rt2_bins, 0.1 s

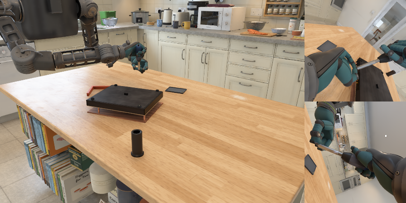R 561 231 240, 66 59 -46, -29 77 57, 0, tips 65 96 78, 21 32 76, 5 29 62, -11 31 64. L 459 261 143, 49 -78 -39, -78 -59 19, 0, tips 17 -40 105, 19 -53 107, 6 -45 63, -10 -43 56. Base. Camera 1432 -708 521, -62 69 -38, 75 67 -1

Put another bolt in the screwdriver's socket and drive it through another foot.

0 128 128 128 128 128 128 255 128 128 128 128 128 128 128 128 128 128 128 128 128 128 129 128 128 128 255 128 128 128 128 128 128 128 128 128 128 128 128 128 128 128
